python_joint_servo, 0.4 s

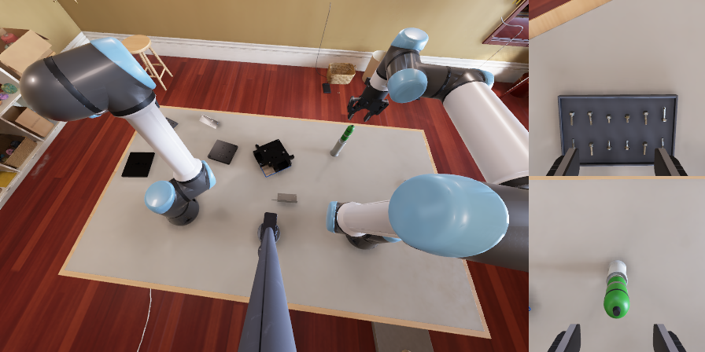R joints -4 -11 109 98 90 -4, 475 -318 285, 0 0 -100, -1 -100 0, 58. L joints -45 16 112 127 90 21, 526 703 96, 1 0 -100, 91 -40 1, 60. Camera -100 7 842, 42 5 -91, 12 -99 0
right.servo_j([-0.078, -0.194, 1.905, 1.710, 1.569, -0.072])
right.gripper.move(0.058)
left.servo_j([-0.793, 0.273, 1.946, 2.223, 1.569, 0.362])
left.gripper.move(0.060)

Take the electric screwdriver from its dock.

right.servo_j([-0.076, -0.190, 1.930, 1.740, 1.568, -0.071])
